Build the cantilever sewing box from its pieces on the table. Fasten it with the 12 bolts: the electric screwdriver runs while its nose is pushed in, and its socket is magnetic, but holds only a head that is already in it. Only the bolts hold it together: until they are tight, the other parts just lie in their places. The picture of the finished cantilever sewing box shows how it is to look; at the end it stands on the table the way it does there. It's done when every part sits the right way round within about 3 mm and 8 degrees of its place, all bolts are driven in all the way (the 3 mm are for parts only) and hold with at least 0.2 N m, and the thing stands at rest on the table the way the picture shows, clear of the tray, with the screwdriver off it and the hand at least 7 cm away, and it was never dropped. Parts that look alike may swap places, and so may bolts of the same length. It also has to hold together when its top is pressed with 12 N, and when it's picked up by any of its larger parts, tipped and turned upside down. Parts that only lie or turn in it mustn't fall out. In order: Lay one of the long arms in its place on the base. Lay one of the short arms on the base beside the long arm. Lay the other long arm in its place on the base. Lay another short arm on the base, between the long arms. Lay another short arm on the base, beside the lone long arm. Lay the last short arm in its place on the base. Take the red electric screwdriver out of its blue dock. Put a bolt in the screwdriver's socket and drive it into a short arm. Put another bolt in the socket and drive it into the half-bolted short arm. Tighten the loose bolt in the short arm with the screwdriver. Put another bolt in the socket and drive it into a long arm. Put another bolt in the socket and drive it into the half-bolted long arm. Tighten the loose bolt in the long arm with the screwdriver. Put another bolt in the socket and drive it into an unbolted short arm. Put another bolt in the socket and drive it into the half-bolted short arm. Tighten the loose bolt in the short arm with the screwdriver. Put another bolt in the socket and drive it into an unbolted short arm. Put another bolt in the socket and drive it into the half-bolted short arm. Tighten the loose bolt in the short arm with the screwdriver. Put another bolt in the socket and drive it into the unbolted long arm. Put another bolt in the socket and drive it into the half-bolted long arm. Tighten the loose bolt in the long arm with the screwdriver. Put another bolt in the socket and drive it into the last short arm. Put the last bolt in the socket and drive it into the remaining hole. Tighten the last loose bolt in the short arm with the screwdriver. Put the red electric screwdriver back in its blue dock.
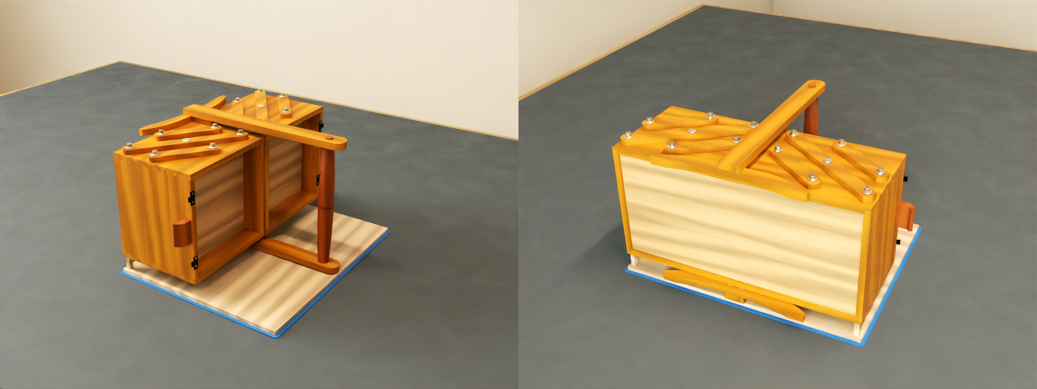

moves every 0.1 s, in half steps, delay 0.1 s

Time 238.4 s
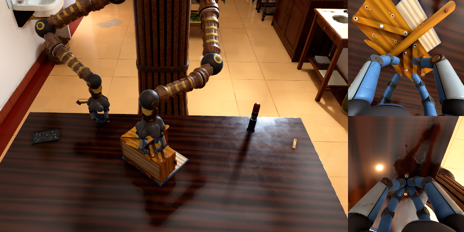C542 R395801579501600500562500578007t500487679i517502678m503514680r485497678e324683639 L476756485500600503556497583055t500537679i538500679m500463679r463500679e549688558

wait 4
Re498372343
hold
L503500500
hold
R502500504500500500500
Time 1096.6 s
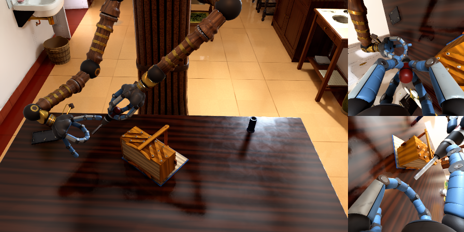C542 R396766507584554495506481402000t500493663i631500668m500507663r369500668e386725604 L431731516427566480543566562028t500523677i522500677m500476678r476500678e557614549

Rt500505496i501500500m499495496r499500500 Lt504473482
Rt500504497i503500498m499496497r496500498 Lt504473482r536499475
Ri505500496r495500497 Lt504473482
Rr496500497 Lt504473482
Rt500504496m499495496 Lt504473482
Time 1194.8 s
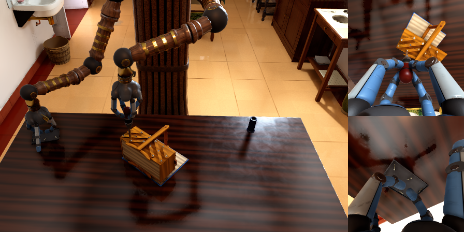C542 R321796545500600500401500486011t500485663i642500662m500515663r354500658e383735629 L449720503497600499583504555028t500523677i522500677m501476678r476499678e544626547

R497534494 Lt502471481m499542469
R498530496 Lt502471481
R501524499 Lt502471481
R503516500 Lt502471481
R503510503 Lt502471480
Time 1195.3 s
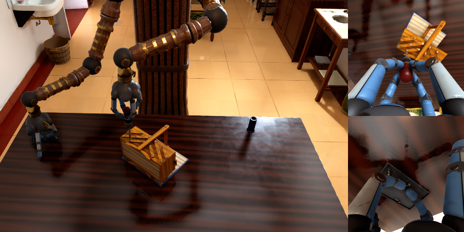C542 R320805543500600500401500486011t500485663i642500662m500515663r354500658e382735627 L449721503497600499583504555028t500523678i522500677m501476678r476499678e544626547

Lt502471480
Lt502471481
Lt502471481
Lt502471481
Lt502471480
Lt502471480
Lt502471480
Rm501500501 Lt502471481
R501500501 Lt502471481m498542469
Rt500504500m500496500 Lt502471480
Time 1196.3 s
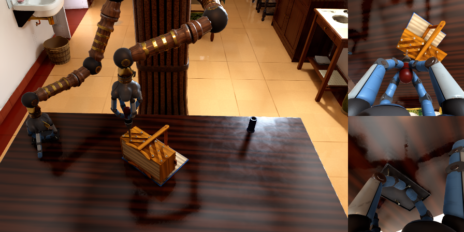C542 R320806543500600500401500486010t500485663i642500662m500515663r354500658e382735628 L449721503497600499583504555028t500523677i522500677m501476678r476499678e544627547

Rt500505500m500495500 Lt502471480
Rt500505500 Lt502471480
Rt500504501m500496501 Lt502471481
Rt500502501m500499501 Lt502471481i463501474
R503498503t500501499i503500497m500497498r503500502 Lt502471480
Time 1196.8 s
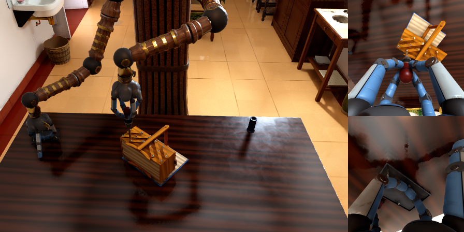C542 R320806543500600500401500486000t500491662i642500662m500509662r354500658e382735627 L449721503497600499583504555028t500523677i522500677m501476678r476500678e544627547

Rt500501499i500500499m500497498r507500506 Lt502471480
Rt500501499i499500501r507500506 Lt502471480
Ri499500500r506500505 Lt502471480
Ri501500499r507500505e509498484 Lt502471480
Ri499500500r506500504 Lt502471480
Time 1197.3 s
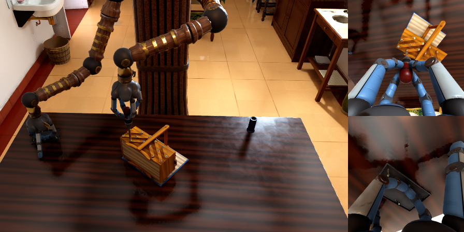C542 R320806543500600500401500486000t500492662i638500664m500508662r361500664e382735628 L449721503497600499583503555028t500523677i522500677m500476678r476500678e544627547

Ri495500504 Lt502471480
Ri494500504r503500502 Lt502471481
Rr503500502 Lt502471481
Lt502471480
Ri497500502 Lt502471480
Lt502471481
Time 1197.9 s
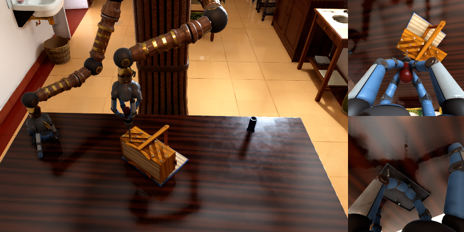C542 R320806543500600500401500486000t500492662i635500666m500508662r366500666e384735626 L449720503497600499583504555028t500523677i522500677m500476678r476500678e544626547

Lt502471481
Lt502471481
Lt502471480
Lt502471480
Lt502471481
Lt502471481
Lt502471481
Lt502471481
Lt502471481
Lt502471481
Lt502471481
Lt502471481
Lt502471481
Lt502471481
Lt502471481
Lt502471481
Lt502471481
Lt502471481
Lt502471481
Lt502471481
Lt502471481i462501473
Lt502471481
Lt502471481
Lt502471481
Lt502471481
Lt502471481
Lt502471481r537499475
Lt502471481
R501498501t500503498m500496498r502500501 Lt502471481
R501486501t500508494m500488491r502500502 L499486507499498504500t502471481e500494500
R506474500500498500500t500514487i494500504m500479481r505500504 L495476512498498509500t502471481i463502473
R515460495500492497500t500518484i492500505m500475475r508500505 L491482519495496517500t502471481
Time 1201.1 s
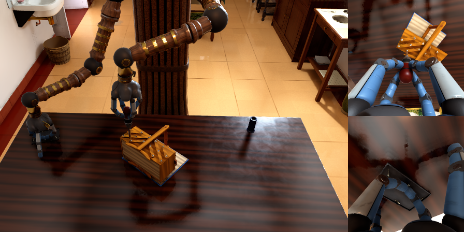C542 R320805543500600500401500486000t500493662i633500667m500507662r367500667e384735626 L449720503496600498583505556028t500523677i522499677m500476678r476500678e545626547

R529452489500484492500t500515486i492500505m500478479 L487500529493494529500t502471481
R546450480498474485500t500513489i493500504m500480483r505500503 L484514532492492539500t502471481r537498475e574530503
R561452469496466477500t500510491i496500502m500484486r504500502 L483520530492492544500t502471481
R568454465493460472500t500508494i500500499m500487490r501500500 L487524529493492548500t502471481
R568454465489456471500t500506495i504500497m500491493r497500498 L488524527493492548500t502471481i463502474e584572515
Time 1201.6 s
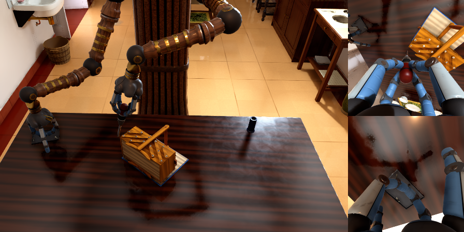C542 R330793538511599499406510467000t500493662i623500674m500507662r375500673e383734624 L443721509469595490574530559028t500523677i522500677m500476678r476500678e562630548

R567458466486454471500t500503497i508500496m500495496r493500496 L487524526495492544500t502471481m500542470
R562462468486456471500t500502498i509500495m500496497r491500495 L487524526496494543500t502471481
R561468469483456471500i508500495r492500495 L487526523496494537500t502471481e550586522
R561468469479456470500i506500496r494500496 L485520519497494533500t502471481m499543469
R563470471476458470500i505500497r495500497 L481514515498496526500t502471481
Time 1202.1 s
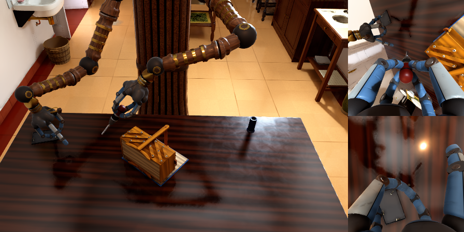C542 R348783529537593498433524430000t500493662i633500668m500507662r367500668e380730618 L438728514436575483552559562028t500523677i522500677m501476678r476499678e581649553

R562468468475460471500t500503498i503500498 L481508509498498520500t502471481
R564470469473462470500r499500499e491476475 L482504508t502471481
R564468469471462470500i501500499r497500497 L487500505499500504500t502471481
R567470469469464471500 L492498503t502471481i463501474
R569470466466466472500r494500495 Lt502471481r537499475
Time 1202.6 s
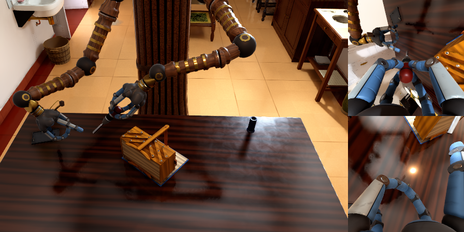C542 R366774520562579496472517406000t500493662i637500665m500507662r365500667e378726612 L432730516427565481543566562028t500523677i522500677m501476678r476499678e582661556

R571466465465470473500 Lt502471481
R569468466468474476500 Lt502471481
R563472471472480480500 Lt502471481
R557476474475484483500 Lt502471481
R550488481481488488500 Lt502471481
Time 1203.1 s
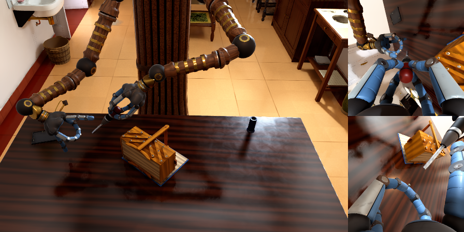C542 R385766510579561495500491400000t500493662i638500664m500507662r363500665e380724605 L432730516427565480542566562028t500523677i522500677m501476678r476499678e582662556

R542500490487492491500 Lt502471481
R531504496 Lt502471481
R523506499496500499500 Lt502471481
R513504501 Lt502471481
Lt502471481
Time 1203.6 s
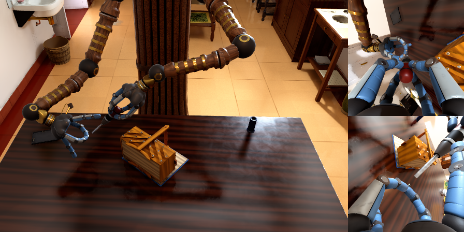C542 R396766506584554494506480402000t500493662i638500664m500507662r363500665e384725604 L432730516427565481542566562028t500523677i522500677m501476678r476499678e582662556

L503496503t502471481
Lt502471481
Lt502471481
Lt502471481
Lt502471481
Lt502471481
Lt502471481
Lt502471481
Lt502471481
Lt502471481
Lt502471481
Lt502471481
Lt502471481
Lt502471481
Lt502471481
Lt502471481
Lt502471481
Lt502471481
Lt502471481
Lt502471481
Lt502472481m498543468
Lt502472481i463500474r537500474
Lt502471481
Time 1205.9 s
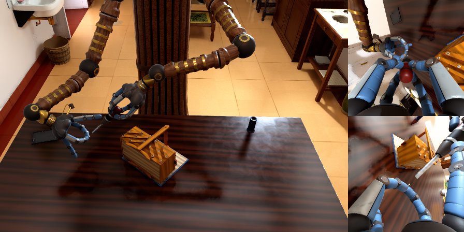C542 R396766506584554494506480402000t500493662i638500664m500507662r363500665e384725604 L432730516427565481542566562028t500523677i522500677m500476678r476500678e582662556

Lt502471481m499543468
Lt502471481i464501474
Lt502472481r537499474
Lt502472481
Lt502471481
Lt502471481
Lt502472481m500543468
Lt502472481
Lt502472481r537498474
Lt502472481
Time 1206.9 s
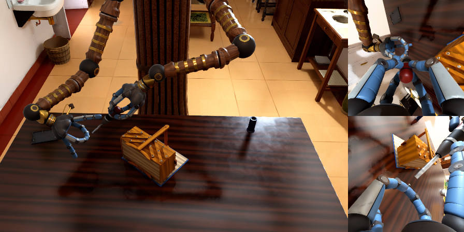C542 R396766506584554494506480402000t500493662i638500664m500507662r363500665e384725604 L432730516427565481542566562028t500523677i522499677m500476678r476500678e582662556

Lt502472481
Lt502472481
Lt502472481
Lt502472481
Lt502472481
Lt502472481
Lt502472481
Lt502472481
L500498503t502472481
L494502500t502472481
L489506500t502472481
L489508500t502472481
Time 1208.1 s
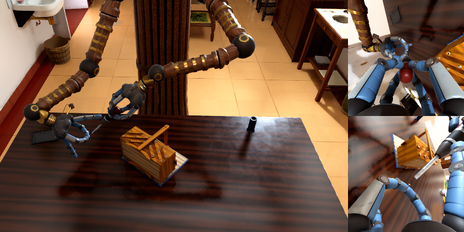C542 R396766506584554494506480402000t500493662i638500664m500507662r363500665e384725604 L431731516427565481542566562028t500523677i522499677m500476678r476500678e581662556

L489508500t502472481
L492506500t502472482e483500495
R503496503 L496502502t502472482i464501475
Lt502472482r537499474
Lt502472482
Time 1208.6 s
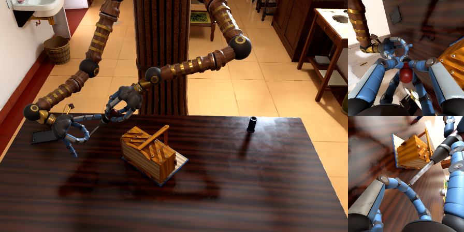C542 R396766506584554494506480402000t500493662i638500664m500507662r363500665e384725604 L427733515427565481542566562028t500523677i522500677m500476678r476500678e578663555

Lt502472482
Lt502472482
Lt502472482
Lt502472482
Lt502472482
Lt502472482
Lt502472482
Lt502472482
Lt502472482
Lt502472482
Lt502472482
Lt502472482
Lt502472482
Lt502472482
Lt502472482
Lt502472482
Lt502472482
Lt502472482
Lt502472482
Lt502472482
Lt502472482
Lt502472482
Lt502472482
Lt502472482
Lt502472482
Lt502472482
Lt502472482
L500500503t502472482
L499502501t502472482
L497502500t502472482
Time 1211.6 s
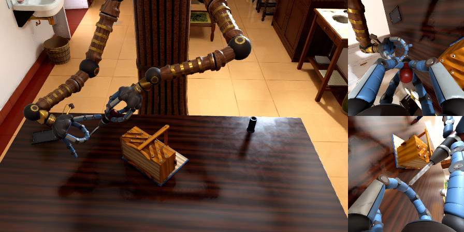C542 R396766506584554494506480402000t500493662i638500664m500507662r363500665e384725604 L427734515427565481542566562028t500523677i522500677m500476678r476500678e577664555

L499500501t502472482
L500498503492508500500t502472482
L502498504481518496500t502472482
L500496503476522494500t502472482m499543467
L500496503474524495500t502472482
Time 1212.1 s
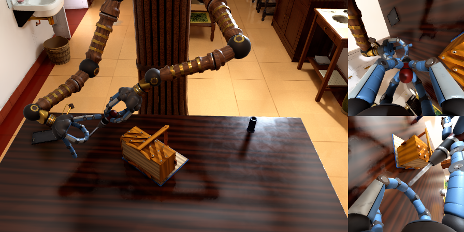C542 R396766506584554494506480402000t500493662i638500664m499507662r363500665e384725604 L427735514426565481549570551028t500523677i522500677m500476678r476500678e576662554

L503498503474526495500t502472482
L503498503474526495500t502472482e481450485
L501496501476524494500t502472482
Rm502496497 L501496501474524493500t502472482
L502496504473524494500t502472482
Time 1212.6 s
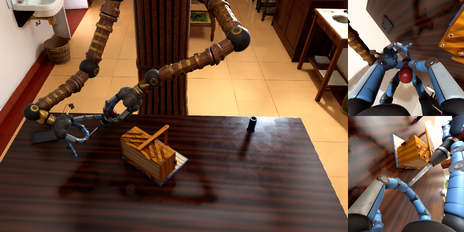C542 R396766506584554494506480402000t500493662i638500664m499507662r363500665e384725604 L427735514426565483562576520028t500523677i522500677m500476678r476500678e573651551

L502498504474526495500t502472482
L503498503476526494500t502472482r538499474
L501496501476524494500t502472482
L502496504476524494500t502472482
L503496506474524495500t502472482
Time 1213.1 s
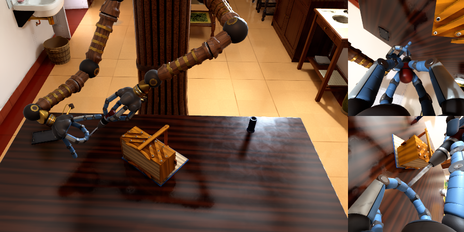C542 R396766506584554494506480402000t500493662i638500664m500507662r363500665e384725604 L427735514426566485568572486028t500523677i522500677m500476678r476500678e568639549

L502496504474524495500t502472482e483484498
Re493492493 L502498504474524493500t502472482e490500499
L500498506474524493500t502472482e496510499
R501494501500500500500 L500496506474524495500t502472482e496508499
L502502507483518498500t502472482m499543468
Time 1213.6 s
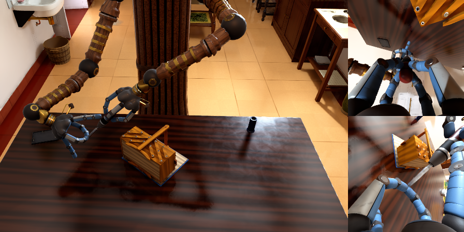C542 R396766506584554494506480402000t500493662i638500664m500507662r363500665e384725605 L426735514427567486565560453028t500523677i522500677m501476678r476500678e565635548

Lt502472482
Lt502472482
Lt502472482
Lt502472482
Lt502472482
Lt502472482
Lt502472482
Lt502472482
Lt502472482
Lt502472482
Lt502472482
Lt502472482
Lt502472482
Lt502472482
Lt502472482
Lt502472482
L503496506500498500500t502472482
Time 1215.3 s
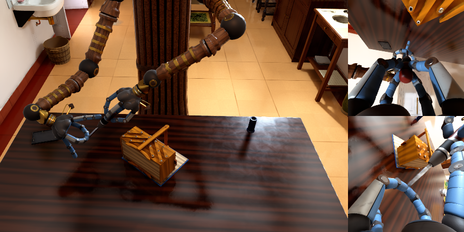C542 R396766506584554494506480402000t500493662i638500664m500507662r362500665e384725605 L426735514427567487562557447028t500523677i522500677m501476678r476500678e565635548

L503498506509490502500t502472482
L502498507519482506500t502472482m499543467
L502498507523478508500t502472482
Rm501495496 L503498506524476506500t502472482
Ri499500501m501494496 L502498507526474507500t502472482
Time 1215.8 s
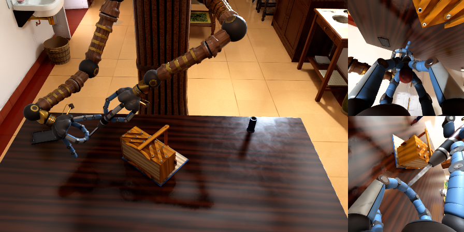C542 R396766506584554494506480402000t500493662i638500664m500507663r362500665e384725605 L426735514427567486566565462028t500523677i522500677m501476678r476500678e567638549

Rm501495496r497500497 L500498506526474507500t502472482
L502498507524476506500t502472482
Rr496500497 L500498506523478508500t502472482
Ri500500499 L500498506517482508500t502472482
R503498503t500502499m501496498r496500497 L502498507510488504500t502472482
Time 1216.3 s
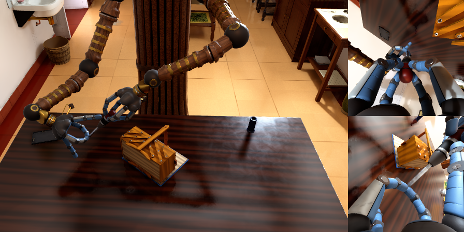C542 R396766506584554494506480402000t500493662i638500665m500507663r364500666e384725604 L426735514426566485567574495028t500523677i522500677m501476678r476500678e571647550

Rt500501499i501500500m500499499r502500501 Lt502472482
Rt500499500m500501500r504500503 Lt502472482i464500475r538500473
Rt500498500m500502500 Lt502472482
Rt500497500m500503500r504500503 Lt502472482
Rt500497500m500503500 Lt502472482m499544467
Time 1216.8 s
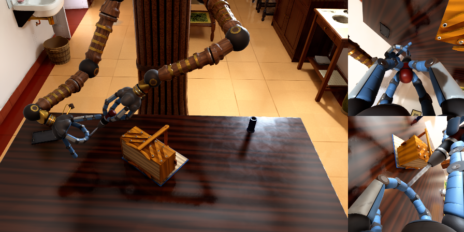C542 R396766506584554494506480402000t500492663i638500664m500508663r364500666e384725605 L426735514426566484566575502028t500523677i522500677m500476678r476500678e572650551

Rt500494500i501500499m500506500r498500499 L503496503t502472482
Ri505500496r492500494 Lt502472482
Rt500497500i506500495r491500492 Lt502472482
Ri506500495r493500494 Lt502472482
Rr495500496 Lt502472482
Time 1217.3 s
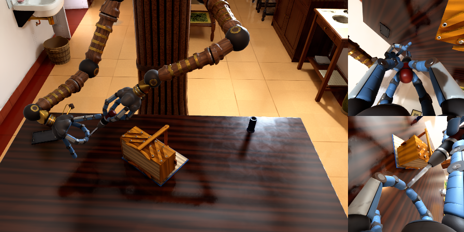C542 R396766506584554494506480402009t500485663i642500661m500514663r359500662e384725605 L426735514426566484566575502028t500523677i522500677m500476678r476500678e572650551

Ri502500498 Lt502472482
R499496504r496500496 Lt502472482
R487490505i501500499 Lt502472482
R473484505499500501500i503500497 L506496505t502472482
R458488513492494509500 L520494505t502472482
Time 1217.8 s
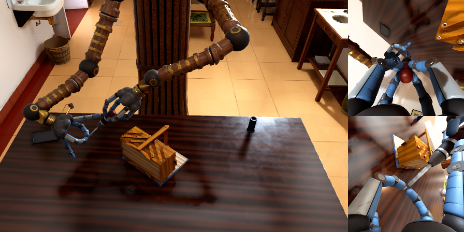C542 R395765507584554494506480402010t500485663i643500660m500515663r355500658e383725604 L426735514426566484566575502028t500523677i522500677m500476678r476500678e572650551

R443498521485488516500 L533488506499502499500t502472482e516472501
R429508530477484525500 L538476503497506489500t502472482r538499473
R421516536471478531500 L531466502495512476500t502472482
R417520537472472534500 L518458501493518466500t502472482i464501476
R416518534472468536500 L508452500493522461500t502472482
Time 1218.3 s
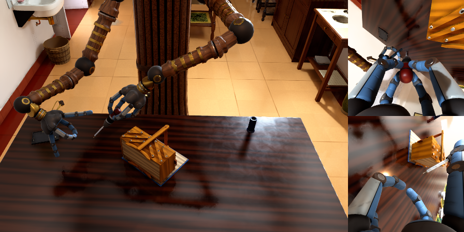C542 R377767512574567493523466409010t500485663i643500660m500515663r354500658e377724608 L434731514432572486573569497028t500523677i522500677m500476678r476500678e573638550

R421516533473466538500 L503452497494526456500t502472482e429432491
R426516533476466541500 L503454497496528458500t502472482
R430516531479464540500 L503452497497528459500t502472482
R433516531480462539500 L504454498500526459500t502472482
R432516530483460539500 L503454497500526462500t502472482i464500475e412470501
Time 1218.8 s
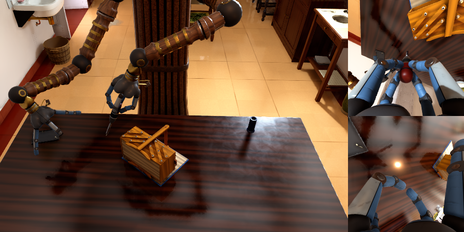C542 R354773521549587494562461432010t500485663i643500660m500515663r354500658e371724616 L436721513461592494590536475028t500523677i522500677m501476678r476500678e557619548

R430516531486458539500 L503458497502524466500t502472482
R430518531489458539500e481498529 L507462495503522470500t502472482
R431520534492458539500 L510472493503520476500t502472482
R428520534496458537500 L508494494502514480500t502472482m499543467
R425520534497458535500 L507512498502510486500t502472482
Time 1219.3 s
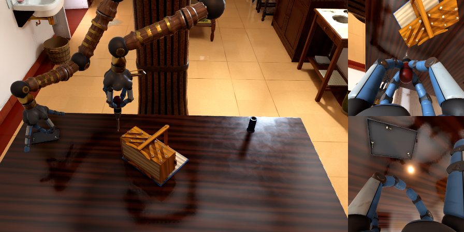C542 R333779529518598495593482469010t500485663i643500660m500515663r354500658e367726625 L438711511490599502589510455028t500523677i522500677m501476678r476500678e539613549

R425518534500460535500 L506516500501506493500t502472482
R426520535501462534500 L503512503500502497500t502472482
R433518531503468530500 L503506503t502472482
R442516525502476524500 Lt502472482
R455520519503482517500 Lt502472482
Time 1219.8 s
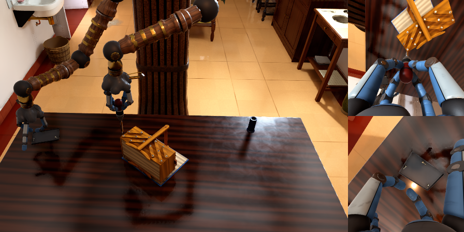C542 R311786538489599496599511506010t500485663i643500660m500515663r354500658e365727634 L439716511497600504587505451028t500523677i522500677m501476678r476499678e534616549

R471524514502486513500 Lt502472482
R488524508 Lt502472482
R500520503 Lt502472482
Lt502472482
R503500503 Lt502472482
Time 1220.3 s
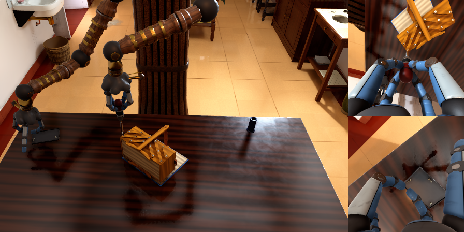C542 R303792540481598496597520517010t500485663i643500660m500515663r354500658e365728636 L439716510497600504587505451028t500523677i522500677m501476678r476499678e534616549

Lt502472482r538500473
Lt502472482
Lt502472482
R501496501501500501500 Lt502472482
Lt502472482
Lt502472482
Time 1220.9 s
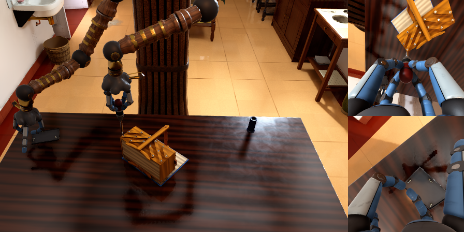C542 R303793540480598497596520517010t500485663i643500660m500515663r354500658e365728636 L439716510497600504587505451028t500523677i522500677m501476678r476500678e534616549

R503498503 Lt502472482
Lt502472482
Lt502472482
Lt502472482
Lt502472482
Lt502472482
Lt502472482
Lt502472482
Lt502472482
Lt502472482
Lt502472482
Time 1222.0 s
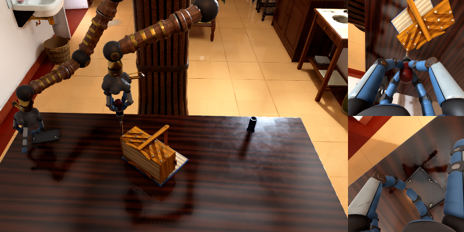C542 R303793540480598497596520517010t500485663i643500660m500515663r354500658e365728636 L439716510497600504587505451028t500523677i522500677m501476678r476500678e534616549

Lt502472482
Lt502472482
Lt502472482
Lt502472482
Lt502472482
Lt502472482
Lt502472482
Lt502472482
Lt502472482
Lt502472482
Lt502472482
Lt502472482
Lt502472482
Lt502472482
Lt502472482
